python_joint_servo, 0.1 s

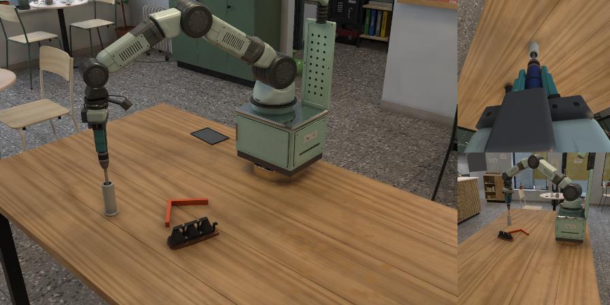R joints 15 50 -5 68 4 60 19, 583 -222 242, 2 -2 -100, -64 -77 0, 31. Camera 1294 986 883, -65 -62 -45, -69 73 -1
arm.servo_j([0.267, 0.876, -0.091, 1.191, 0.068, 1.048, 0.339])
arm.gripper.move(0.031)

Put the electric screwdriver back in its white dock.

arm.servo_j([0.266, 0.917, -0.088, 1.218, 0.072, 0.979, 0.337])
arm.gripper.move(0.000)
